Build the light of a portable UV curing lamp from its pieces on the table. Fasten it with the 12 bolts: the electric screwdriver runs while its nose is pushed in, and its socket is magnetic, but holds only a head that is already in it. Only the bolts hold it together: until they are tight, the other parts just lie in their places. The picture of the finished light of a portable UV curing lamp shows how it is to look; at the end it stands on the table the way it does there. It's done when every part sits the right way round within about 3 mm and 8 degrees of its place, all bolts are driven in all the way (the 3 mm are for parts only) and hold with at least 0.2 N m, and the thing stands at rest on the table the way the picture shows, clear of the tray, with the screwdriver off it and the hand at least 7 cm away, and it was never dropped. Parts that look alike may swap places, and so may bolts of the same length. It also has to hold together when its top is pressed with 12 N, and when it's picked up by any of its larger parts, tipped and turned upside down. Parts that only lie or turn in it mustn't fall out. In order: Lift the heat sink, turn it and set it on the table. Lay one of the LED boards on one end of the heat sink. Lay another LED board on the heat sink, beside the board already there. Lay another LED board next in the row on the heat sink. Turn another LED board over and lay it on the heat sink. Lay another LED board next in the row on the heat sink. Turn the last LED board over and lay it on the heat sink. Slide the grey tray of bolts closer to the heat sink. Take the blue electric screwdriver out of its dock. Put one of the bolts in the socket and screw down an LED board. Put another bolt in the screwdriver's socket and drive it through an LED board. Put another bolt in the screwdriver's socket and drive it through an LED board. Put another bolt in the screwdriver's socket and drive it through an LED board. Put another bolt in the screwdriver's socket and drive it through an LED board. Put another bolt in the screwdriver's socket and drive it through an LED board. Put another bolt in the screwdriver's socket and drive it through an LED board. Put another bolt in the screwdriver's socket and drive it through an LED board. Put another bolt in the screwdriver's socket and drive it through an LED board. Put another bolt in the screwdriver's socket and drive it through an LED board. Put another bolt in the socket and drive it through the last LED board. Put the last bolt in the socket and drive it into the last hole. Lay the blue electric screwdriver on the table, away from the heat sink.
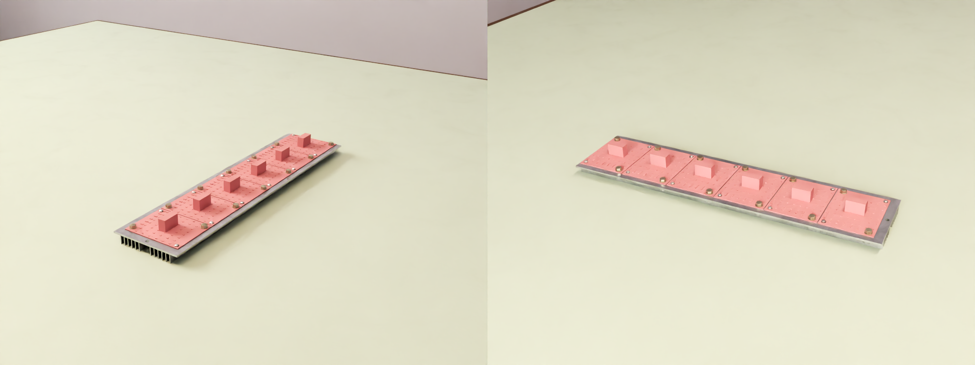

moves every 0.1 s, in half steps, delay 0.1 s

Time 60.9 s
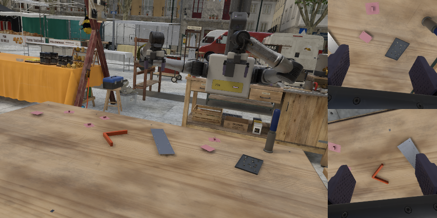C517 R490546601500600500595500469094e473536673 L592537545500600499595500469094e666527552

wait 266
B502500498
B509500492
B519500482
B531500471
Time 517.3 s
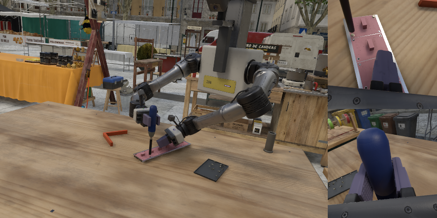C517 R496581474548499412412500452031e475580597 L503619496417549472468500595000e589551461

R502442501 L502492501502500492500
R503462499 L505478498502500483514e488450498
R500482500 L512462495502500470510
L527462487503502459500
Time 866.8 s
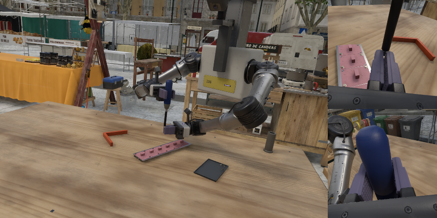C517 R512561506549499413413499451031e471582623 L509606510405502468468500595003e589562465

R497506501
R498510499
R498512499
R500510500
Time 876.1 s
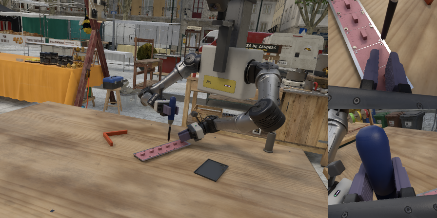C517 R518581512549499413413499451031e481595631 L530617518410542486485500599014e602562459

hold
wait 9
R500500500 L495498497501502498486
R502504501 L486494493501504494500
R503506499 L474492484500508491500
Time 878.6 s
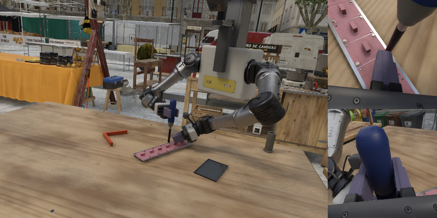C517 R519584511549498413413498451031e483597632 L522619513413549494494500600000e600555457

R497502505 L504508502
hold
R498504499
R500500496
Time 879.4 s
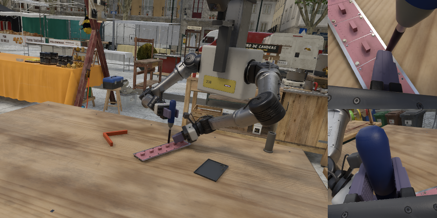C517 R519585511549499413413499451031e483597632 L522619513413549494494500600000e600555457

R501500503
hold
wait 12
R499502502
R500502500
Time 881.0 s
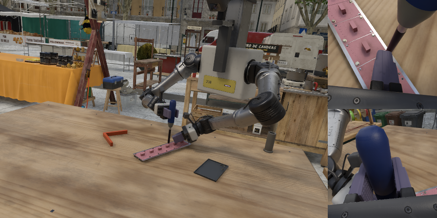C517 R519585512549499413413499451031e483597632 L522619513413549494494500600000e600555457

R502502501
hold
R501502503
R498502504
hold
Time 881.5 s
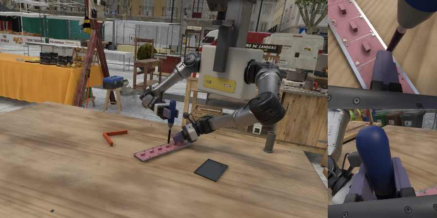C517 R519585512549498413413499451031e484598632 L522619513413549494494500600000e600555457

R498502499
R497502496
R502502496
R505500498
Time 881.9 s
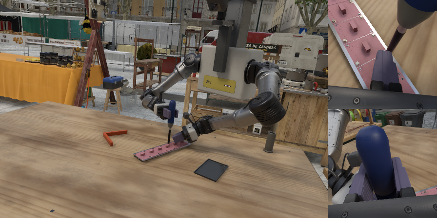C517 R518586512549498413413500451031e484598632 L522619513413549494494500600000e600555457

R505500503
R504502505
R501502503
hold
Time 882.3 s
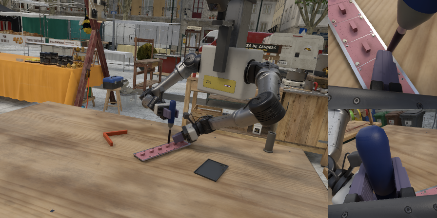C517 R519586512549499413413499451031e483597632 L522619513413549494494500600000e600555457

R498504499
R500506500
R500508500
R503508499
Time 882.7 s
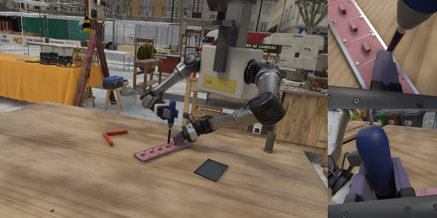C517 R518586512549498413413499451031e484598632 L522619513413549494494500600000e600555457

R504508500
R504508500
hold
R504506500
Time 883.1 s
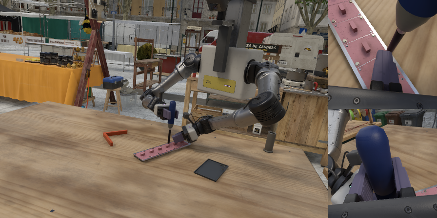C517 R519587512549499413413499451031e484598632 L522619513413549494494500600000e600555457

R504506500
hold
hold
R504508500
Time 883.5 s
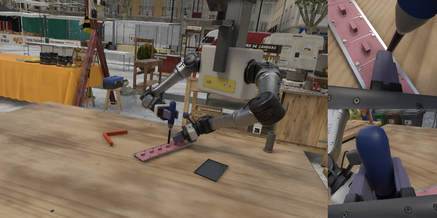C517 R519587512549499413413499451031e484598632 L522619513413549494494500600000e600555457

hold
hold
hold
hold
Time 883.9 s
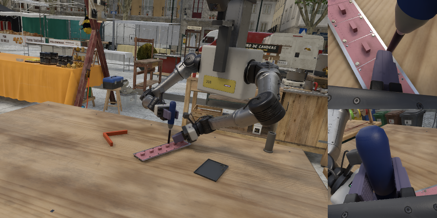C517 R519587512549499413413499451031e484598632 L522619513413549494494500600000e600555457

hold
R503508499
hold
R504508502
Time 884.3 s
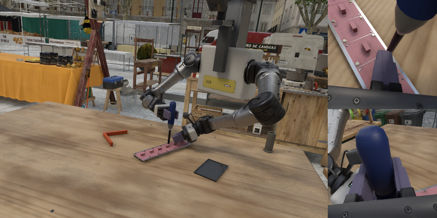C517 R519587512549499413413499451031e484598632 L522619513413549494494500600000e600555457

hold
hold
R504508500
hold
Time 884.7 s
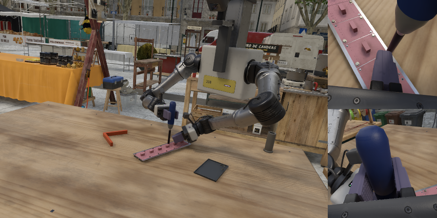C517 R519587512549499413413499451031e485599633 L522619513413549494494500600000e600555457

hold
R504508500
hold
hold
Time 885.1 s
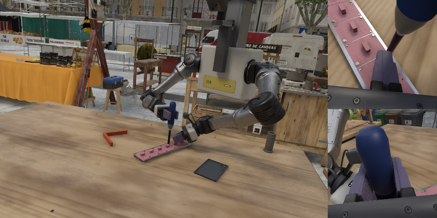C517 R519587512549499413413499451031e484599632 L522619513413549494494500600000e600555457

R504508502
hold
hold
hold
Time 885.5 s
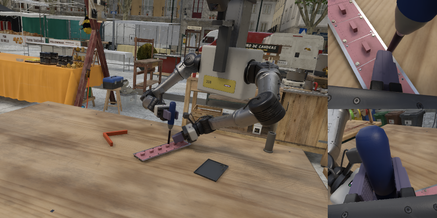C517 R519587512549499413413499451031e485599633 L522619513413549494494500600000e600555457

hold
hold
hold
hold
hold
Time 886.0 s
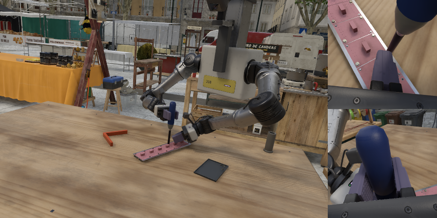C517 R519587512549499413413499451031e485599633 L522619513413549494494500600000e600555457

hold
hold
hold
hold
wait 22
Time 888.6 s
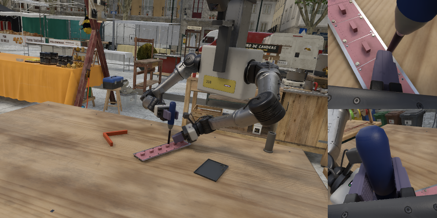C517 R519587512549499413413499451031e485599633 L522619513413549494494500600000e600555457

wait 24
R502502501
R502492501
R502478501
R502464501
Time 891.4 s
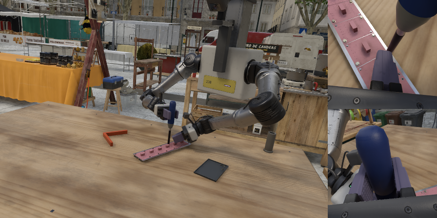C517 R519586512549499413413499451031e484598632 L522619513413549494494500600000e600555457

R500444500
R498432499
R500432500 L501500498505498496500
R499444502e471460491 L501488498514492494500
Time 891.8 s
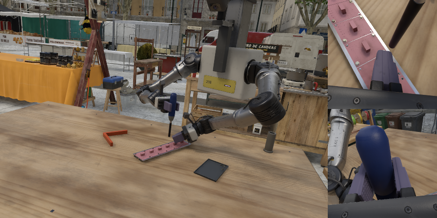C517 R519575512549499413413499451031e477591631 L522619513413550495494500600000e600555457

R501466503 L505470494532482490514
R500486500 L515458485553472480510
L531466467569460475500
L553486446577448470500
